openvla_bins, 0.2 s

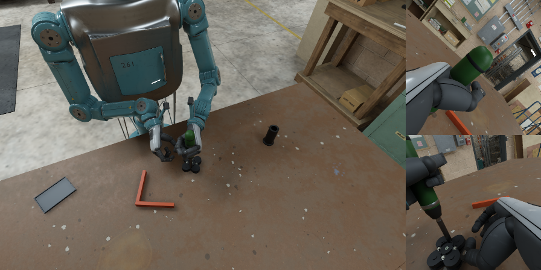R -102 79 814, 75 60 29, -35 73 -58, 5, tips 18 33 106, 18 62 108, 6 43 74. L -95 64 685, -78 49 -38, -62 -68 39, 0, tips 35 -64 102, 20 -38 67, 6 -38 66. Base. Camera 744, 3 -61 -79

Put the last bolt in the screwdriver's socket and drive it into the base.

128 128 128 128 128 128 13 128 128 128 128 128 128 128 128 128 128 128 128 128 128 128 0 128 128 128 128 128 128 128 128 128 128 128 128
